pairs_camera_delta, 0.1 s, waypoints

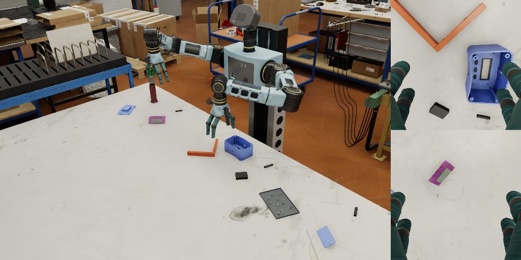R -197 -274 1752, 7 86 51, 61 37 -70, 112, tips 19 -66 131, 19 66 131, -19 66 131, -19 -66 131. L 116 -4 1547, 6 86 51, 79 -35 49, 105, tips 19 60 131, 19 -61 131, -19 -61 131, -19 60 131. Base. Camera 929, -6 -86 -51

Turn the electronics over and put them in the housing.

R: position x=+2 y=-2 z=-1 rotation rx=+0.0 ry=-0.2 rz=+0.2 | L: position x=+2 y=-1 z=+0 rotation rx=+0.3 ry=-0.3 rz=+0.3 grip=-1 thumb thumb_x=+0 thumb_y=+0 thumb_z=+0 index index_x=+0 index_y=+0 index_z=+0 middle middle_x=+0 middle_y=+0 middle_z=+0 ring ring_x=+0 ring_y=+0 ring_z=+0 | base forward=+25 left=-17 turn_left=+0.1
